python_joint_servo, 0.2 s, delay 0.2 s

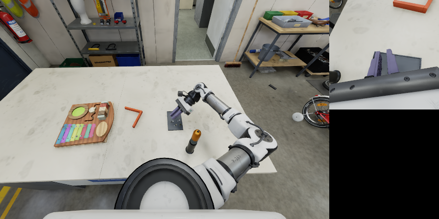R joints 67 76 -99 87 -54 87 -96, 671 -50 76, -34 68 -65, 91 40 -5, 14. Torso joints 660. Base. Head 0 52. Camera 245 0 685, 62 0 -79, 0 -100 0
arm.servo_j([1.172, 1.324, -1.728, 1.526, -0.944, 1.513, -1.671])
arm.gripper.move(0.014)
torso.move(0.660)
base.move(0.000, 0.000, 0.000)
head.move(-0.001, 0.907)

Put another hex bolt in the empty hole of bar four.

arm.servo_j([1.238, 1.225, -1.704, 1.340, -0.883, 1.543, -1.785])
head.move(-0.002, 0.907)
